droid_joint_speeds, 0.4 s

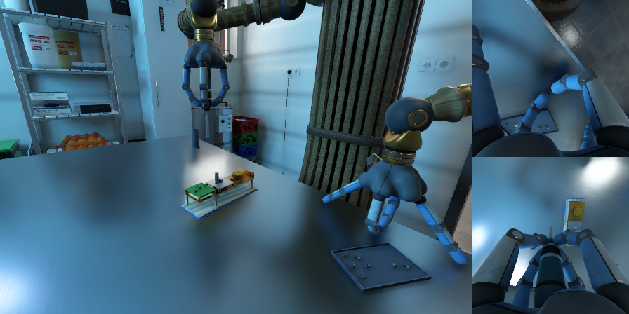R joints 45 79 -98 117 76 -87 19, 582 -132 289, 0 1 -100, 58 82 1, 27, tips 0 -22 176, 23 1 175, 0 25 177, -24 0 176. L joints 90 65 -137 119 41 -68 51, 374 365 4, 0 0 -100, -100 -2 0, 14, tips 0 17 163, 146 0 157, 0 -17 163, -145 0 159. Torso joints 472. Base. Camera 945 519 345, -57 -76 -32, -80 60 1

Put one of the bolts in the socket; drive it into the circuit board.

[0.00, 0.00, 0.00, 0.00, 0.00, 0.00, 0.00, 0.94, -0.002, 0.000, -0.002, 0.000, 0.000, 0.000, 0.000, 0.000, 0.000, -0.002, 0.000, 0.002, 0.00, 0.00, 0.00, 0.00, 0.00, 0.00, 0.00, 0.97, 0.000, -0.013, 0.000, 0.000, 0.000, 0.000, 0.000, 0.013, 0.000, 0.000, 0.000, 0.000, 0.000, 0.000, 0.000, 0.000]
